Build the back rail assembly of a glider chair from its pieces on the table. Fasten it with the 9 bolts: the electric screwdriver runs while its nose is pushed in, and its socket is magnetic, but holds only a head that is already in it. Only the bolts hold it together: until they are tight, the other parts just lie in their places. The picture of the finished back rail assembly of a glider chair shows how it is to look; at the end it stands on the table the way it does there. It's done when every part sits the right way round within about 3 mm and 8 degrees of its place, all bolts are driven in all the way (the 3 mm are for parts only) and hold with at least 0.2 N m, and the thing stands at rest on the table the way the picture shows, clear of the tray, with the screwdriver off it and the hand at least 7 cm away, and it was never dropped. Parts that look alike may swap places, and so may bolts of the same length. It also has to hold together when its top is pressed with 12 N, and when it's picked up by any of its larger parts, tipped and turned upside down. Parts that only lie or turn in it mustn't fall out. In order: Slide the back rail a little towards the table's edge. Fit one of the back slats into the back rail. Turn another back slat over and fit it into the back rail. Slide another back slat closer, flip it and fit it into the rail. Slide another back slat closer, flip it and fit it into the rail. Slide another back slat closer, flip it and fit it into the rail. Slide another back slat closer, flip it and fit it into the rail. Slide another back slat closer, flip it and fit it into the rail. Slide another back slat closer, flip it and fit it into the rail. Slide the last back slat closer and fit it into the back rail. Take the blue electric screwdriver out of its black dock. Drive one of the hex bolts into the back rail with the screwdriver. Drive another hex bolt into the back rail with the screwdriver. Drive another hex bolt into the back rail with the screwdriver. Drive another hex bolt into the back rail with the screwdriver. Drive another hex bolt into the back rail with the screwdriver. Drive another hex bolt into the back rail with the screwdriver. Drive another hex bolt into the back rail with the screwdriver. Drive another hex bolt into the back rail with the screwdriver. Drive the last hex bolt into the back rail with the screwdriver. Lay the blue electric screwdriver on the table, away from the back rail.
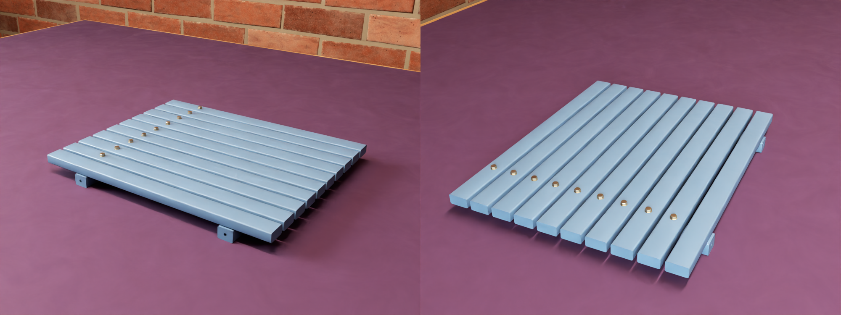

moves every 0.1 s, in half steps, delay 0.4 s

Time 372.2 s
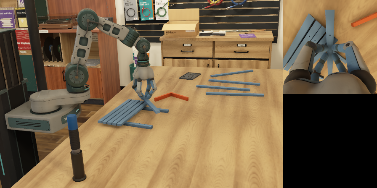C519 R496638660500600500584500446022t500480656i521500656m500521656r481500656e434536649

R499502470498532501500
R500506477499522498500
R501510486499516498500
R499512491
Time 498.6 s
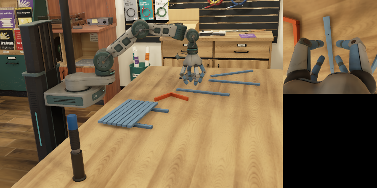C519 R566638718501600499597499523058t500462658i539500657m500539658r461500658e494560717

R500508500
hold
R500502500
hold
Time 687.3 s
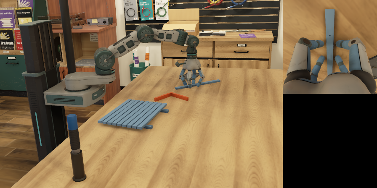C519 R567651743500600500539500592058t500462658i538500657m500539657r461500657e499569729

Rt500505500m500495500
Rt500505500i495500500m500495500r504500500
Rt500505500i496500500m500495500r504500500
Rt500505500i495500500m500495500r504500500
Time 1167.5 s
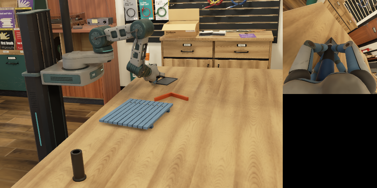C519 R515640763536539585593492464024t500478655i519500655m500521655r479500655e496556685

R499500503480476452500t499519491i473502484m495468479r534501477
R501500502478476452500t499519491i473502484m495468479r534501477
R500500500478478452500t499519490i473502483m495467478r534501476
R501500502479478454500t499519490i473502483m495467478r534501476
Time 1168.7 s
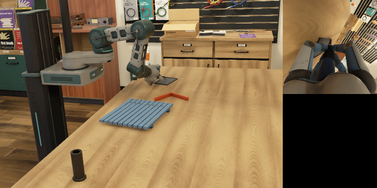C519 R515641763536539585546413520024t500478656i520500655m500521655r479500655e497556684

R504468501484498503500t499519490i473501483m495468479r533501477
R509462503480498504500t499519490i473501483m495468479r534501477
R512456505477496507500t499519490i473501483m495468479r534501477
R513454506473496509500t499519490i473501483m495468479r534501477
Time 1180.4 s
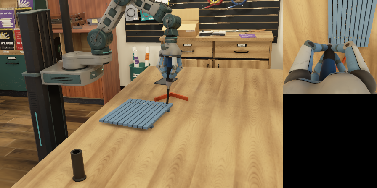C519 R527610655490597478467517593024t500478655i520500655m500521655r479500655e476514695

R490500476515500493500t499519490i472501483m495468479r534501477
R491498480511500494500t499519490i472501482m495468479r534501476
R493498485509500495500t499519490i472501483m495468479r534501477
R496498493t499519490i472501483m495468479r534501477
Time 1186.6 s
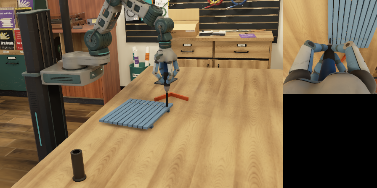C519 R523613646500600498468502595024t500478655i519500655m500521655r479500655e469514681

R498506501t499519490i473501483m495468479r533501477
Rt499519490i473501483m495468479r533501477
R500508500t499519490i473501483m495468479r533501477
Rt499519490i473501483m495468479r533501478
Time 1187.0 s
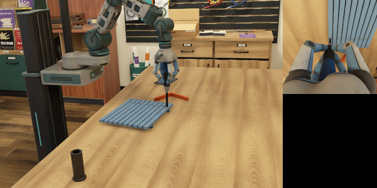C519 R523613646500600498468502595024t500478655i519500655m500521655r479500655e469514681

Rt499519490i473501483m495468479r533501478
Rt499519490i473501483m495468479r533501478
Rt499519490i473501483m495468479r533501477
Rt499519490i473501483m495468479r533501477
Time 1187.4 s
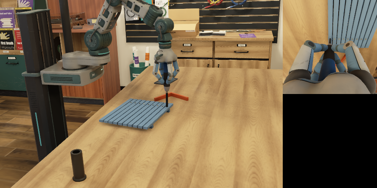C519 R523614646500600498468502595024t500478655i519500655m500521655r479500655e469514681

R498508501t499519490i473501483m495468479r533501477
Rt499519490i473501483m495468479r533501477
Rt499519490i473501483m495468479r533501478
Rt499519490i473501483m495468479r533501478
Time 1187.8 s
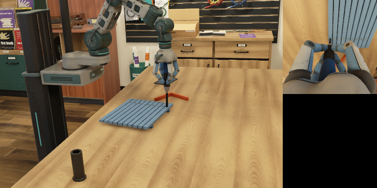C519 R523614646500600498468502595024t500478655i519500655m500521655r479500655e469514681

Rt499519490i473501483m495468479r532501479
R500508500t499519490i473501483m495468479r533501478
Rt499519490i473501483m495468479r533501478
Rt499519490i473501483m495468479r533501478
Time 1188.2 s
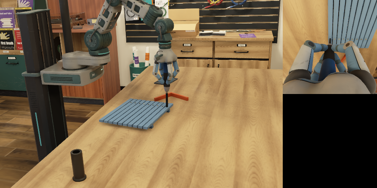C519 R523614646500600498467502595024t500478655i520500655m500521655r479500655e469514681

Rt499519490i473501483m495468479r533501478
Rt499519490i473501483m495468479r533501478
Rt499519490i473501483m495468479r533501478
Rt499519490i473501483m495468479r533501478
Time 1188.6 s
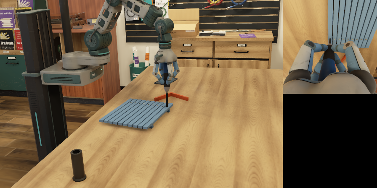C519 R523614646500600498468502595024t500478655i520500655m500521655r479500655e469514681

Rt499519490i473501483m495468479r533501478
R500508506498500501500t499519490i473501483m495468479r533501478
R500508521486500502500t499519490i473501483m495468479r533501478
R502508537473500502500t499519490i473501483m495468479r533501478
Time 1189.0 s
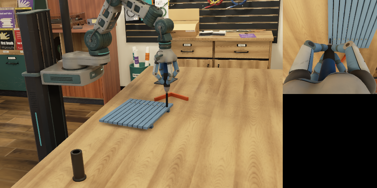C519 R523614646500600498468502595024t500478655i520500655m500521655r479500655e469514681

R503508547467500502500t499519490i473501483m495468479r533501478
R502508544467500502500t499519490i473501483m495468478r533501477
R501506529476500504500t499519490i473501483m495468478r533501477
R502502518484500503500t499519490i473501483m495468478r533501477
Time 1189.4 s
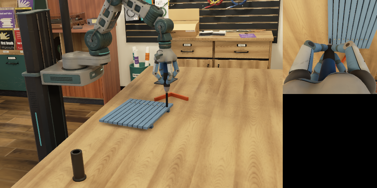C519 R523614648500600492468507594024t500478655i520500655m500521655r479500655e470513683

R499502511t499519490i473501483m495468478r533501477
R498498507496500501500t499519490i473501483m495468479r533501478
R499496504496500501500t499519490i473501483m495468479r533501478
R503492501t499519490i473501483m495467478r533501477
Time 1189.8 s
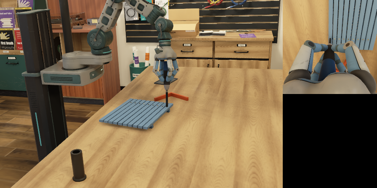C519 R523614655499596473468526591024t500478655i520500655m500521655r479500655e471511696

R501488502t499519490i473501483m495468479r534501477
R500484500t499519490i473501483m495468479r534501477
R500476500t499519490i473501483m495468479r533501477
R500476500t499519490i473501483m495468479r533501477
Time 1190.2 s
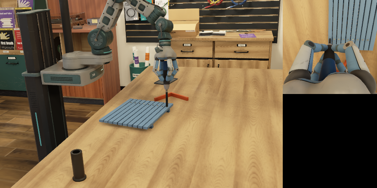C519 R523614656498595469467528590024t500478655i520500655m500521655r479500655e471511699

R500484500t499519490i473501483m495468479r534501477
R498494501t499519490i473501483m495468479r534501477
Rt499519490i473501483m495468479r534501477
Rt499519490i473501483m495468479r533501477
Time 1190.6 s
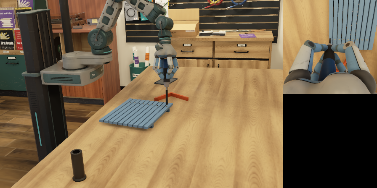C519 R524611656498595469468528590024t500478655i520500655m500521655r479500655e470510700

Rt499519490i473501483m495468479r533501477
Rt499519490i473501483m495468479r534501477
Rt499519490i473501483m495468479r534501477
Rt499519490i473501483m495468479r534501477
Rt499519490i473501483m495468479r533501477
Rt499519490i473501483m495468479r533501477
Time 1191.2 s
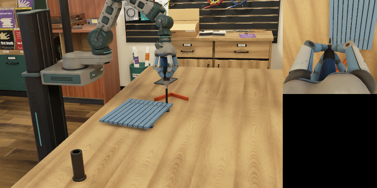C519 R523610656498595469468528590024t500478655i520500655m500521655r479500655e470510700

Rt499519490i473501483m495468479r534501477
Rt499519490i473501483m495468479r534501477
Rt499519490i473501483m495468479r534501477
Rt499519490i473501483m495468479r533501477
Rt499519490i473501483m495468479r533501477
Rt499519490i473501483m495468479r533501477
Rt499519490i473501483m495468479r534501477
Rt499519490i473501483m495468479r534501477
Rt499519490i473501483m495468479r534501477
Rt499519490i473501483m495468479r533501477
Rt499519490i473501483m495468479r533501477
Rt499519490i473501483m495468479r533501477
Rt499519490i473501483m495468479r534501477
Rt499519490i473501483m495468479r534501477
Rt499519490i473501483m495468479r534501477
Rt499519490i473501483m495468479r533501477
Rt499519490i473501483m495468479r533501477
Rt499519490i473501483m495468479r533501477
Rt499519490i473501483m495468479r534501477
Rt499519490i473501483m495468479r534501477
Rt499519490i473501483m495468479r533501477
Rt499519490i473501483m495468479r533501477
Rt499519490i473501483m495468479r533501477
Rt499519490i473501483m495468479r534501477
Rt499519490i473501483m495468479r534501477
R501496504501502497500t499519490i473501483m495468479r533501477
R507494508502508493500t499519489i473501483m495468478r533501477
R512492517503516489500t499519490i473501483m495468479r533501477
R518488524503524482500t499519490i473501483m495468479r534501477
R523486532505530477500t499519490i473501483m495468479r534501477
R530484541510538472500t499519490i473501483m495468479r533501477
R536486547512544467500t499519490i473501483m495468479r533501478
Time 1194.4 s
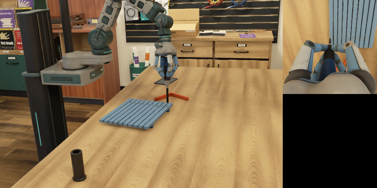C519 R524609657500595470472529592024t500478655i520500655m500521655r479500655e469509700

R538490553516550463500t499519490i473501483m495468479r533501477
R541494556519556462500t499519490i473501483m495468479r534501477
R544498559524558463500t499519490i473501483m495468479r534501477
R546502559526558462500t499519490i473501483m495468479r534501477
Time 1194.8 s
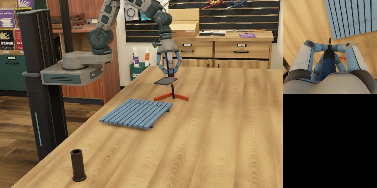C519 R530607664510596474501526596024t500478655i520500655m500521655r479500655e467508703

R544504559528556462500t499519490i473501483m495468479r533501477
R544506559532554462500t499519490i473501483m495468479r533501477
R544510559535554466500t499519490i473501483m495468479r534501477
R546514559538554467500t499519490i473501483m495468479r534501477
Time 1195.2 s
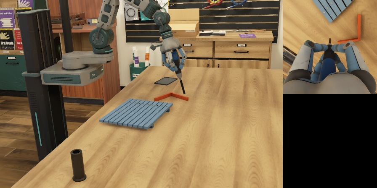C519 R540607677527594480544507590024t500478655i520500655m500521655r479500655e464506708

R547518561540552466500t499519490i473501483m495468479r534501477
R546520559540550468500t499519490i473501483m495468479r533501477
R548524556543550469500t499519490i473501483m495468479r533501477
R551528559547548470500t499519490i473501483m495468479r534501477
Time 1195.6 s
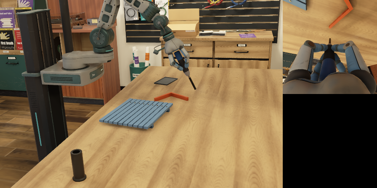C519 R550609689544589487573473563024t500478655i520500655m500521655r479500655e465507712

R551532559550546471500t499519490i473501483m495468479r534501477
R550534557550544473500t499519490i473501483m495468479r534501477
R552536557550542473500t499519490i473501483m495468479r533501478
R551536555549538476500t499519490i473501483m495468479r533501478
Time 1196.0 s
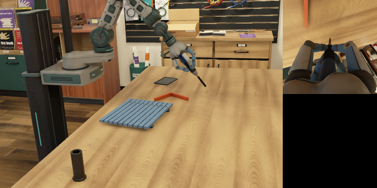C519 R561614702560580493579443521024t500478655i520500655m500521655r479500655e471509715

R546538550546534479500t499519490i473501483m495468479r533501477
R539534542540528481500t499519490i473501483m495468479r534501477
R530530534533520485500t499519490i473501483m495468479r534501477
R525526526528516489500t499519490i473501483m495468479r533501478
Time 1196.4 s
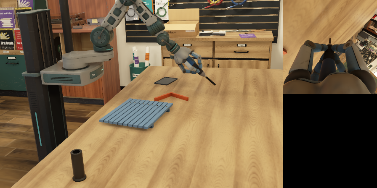C519 R572621714573568499566430473024t500478655i520500655m500521655r479500655e481516719

R521520519522512491500t499519490i473501483m495468479r533501478
R516514516515508493500t499519490i473501483m495468479r533501478
R511510513511506494500t499519490i473501483m495468479r533501477
R507508508508504498500t499519490i473501483m495468479r533501477
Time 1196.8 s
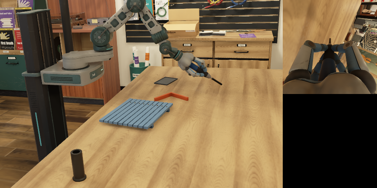C519 R580628723581559503550435443024t500478655i520500655m500521655r479500655e490526723

R506504504506502498500t499519490i473501483m495468479r533501477
R503502501504502499500t499519490i473501483m495468479r533501478
Rt499519490i473501483m495468479r533501478
Rt499519490i473501483m495468479r533501478
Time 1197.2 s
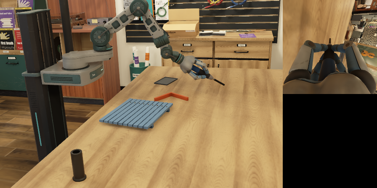C519 R584631727584555504543439433024t500478655i520500655m500521655r479500655e494532725

Rt499519490i473501483m495468479r533501477
Rt499519490i473501483m495468479r533501477
Rt499519490i473501483m495468479r533501478
R500500500t499517491i477501486m495472483r528501483
R500506500t499513494i482501490m494477487r523501487
R498514501498500501500t499511496i485501493m494480490r519501490
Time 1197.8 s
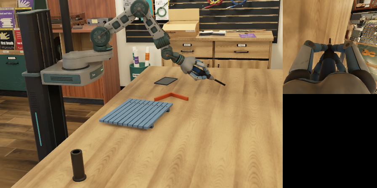C519 R584632727584554504542441431024t500478655i520500655m500521655r479500655e495533725

R497518499t499509496i488501494m494483491r517501491
R496518499t499508496i490501495m494485492r515501492
R491520499t499507497i491501496m494486493r514501493
R489524499t499507497i492501497m494487494r513501494
R489526499t499507497i493501497m494488494r513501493
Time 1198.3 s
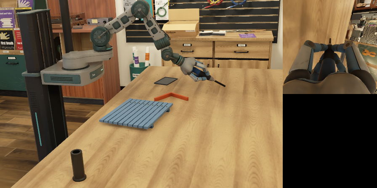C519 R584634727584555504542440432025t500477656i520500655m500521655r479500656e496534725

R489526499t499507497i493501497m495488495r516501492
R489526499t499507497i494501497m495489495r516501492
R491526499t499507497i494501498m495490496r516501492
R492524501t499507497i494501498m495490496r515501492
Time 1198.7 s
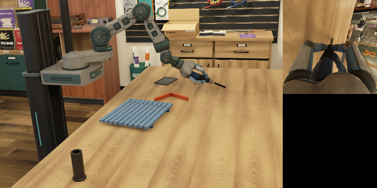C519 R583639727584554504542440432026t500477656i520500655m500521655r478500656e497537725

R494522500t499508496i494501498m495491496r515501492
R496518499t499508496m495491497
R497512499t499508496i495500498m495493497r512500494
Rt499508496i496500499m495493498r511500494
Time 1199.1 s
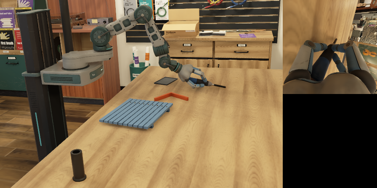C519 R581644727584554504541440432026t500476657i520500655m500521654r478500656e499541724

R502502499t500505498i497500499m497496499r508500496
R502500499t500501500i499500500m499499500r502500499
R504498501t500498500i502500500m500502500r499500500
R504494501t500497500i503500500m500503500r498500500
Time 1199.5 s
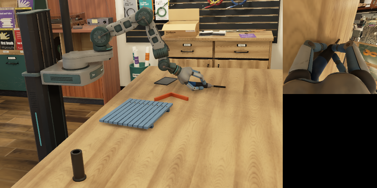C519 R580647727584553504541440432026t500475657i520500655m500520654r477500657e501544723

Rt500500499i501500500m500501500r500500499
R502494499t500499499i502500500m500502500r499500499
R502494499t500495499i508500501m500507501r494500499
R503492501t500494500i510500502m500509502r493500500
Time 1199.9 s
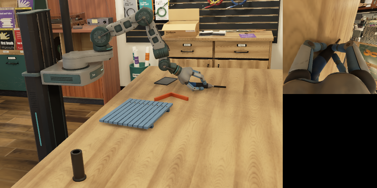C519 R581647727584554504542440432030t500473658i522500655m500522654r475500657e501544723

Rt500492500i512500502m500511502r491500499
R502496499t500494500i509500501m500509502r493500499
R502498499t500497500r496500500
Rm500504501r500500501
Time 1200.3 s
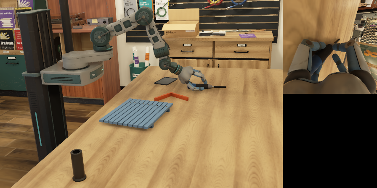C519 R581646727584555504542440432040t500467657i526500656m500526655r468500657e500544724

Rt500501500
Rt500501500
Rr501500500
hold
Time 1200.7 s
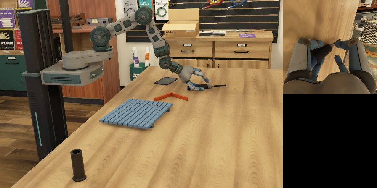C519 R582645727584554504542440432055t500461657i536500657m500536657r461500657e500543724

R500498500t500496500i505500500m500505500r496500499
R502492499
R502486499t500495500i505500500m500505500r495500499
R500478500m500503500r497500500
R496468499t500498500i503500500m500503500r498500500
R492456501
R489448499499500504500t500499500m500502500r498500500
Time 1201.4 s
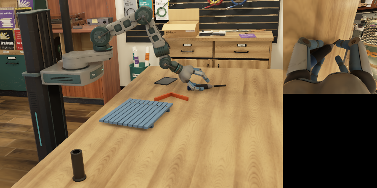C519 R582645727584555504542440432061t500459657i540500657m500540657r460500657e500542724

R485446501500500519500
R480450498498500534500
R474460498498500547500
R472470498497500556500
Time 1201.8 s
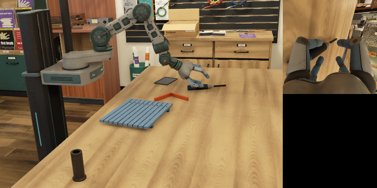C519 R581638727584554504542440432068t500456657i543500657m500543657r457500657e497537724

R474474498496500560500
R474474498497500562500
R474474498496500560500
R477474499497500556500
